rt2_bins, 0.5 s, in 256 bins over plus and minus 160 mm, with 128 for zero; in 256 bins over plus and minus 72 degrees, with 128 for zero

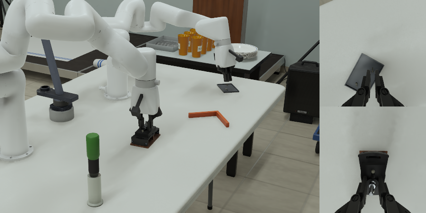R 405 -10 71, 1 1 -100, -99 -13 -1, 24. L 471 664 73, 26 -11 -96, -38 -93 0, 9. Camera 1199 -1410 786, -43 82 -37, 88 47 2

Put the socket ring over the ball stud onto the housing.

0 128 128 128 128 128 128 157 128 128 128 128 128 128 227
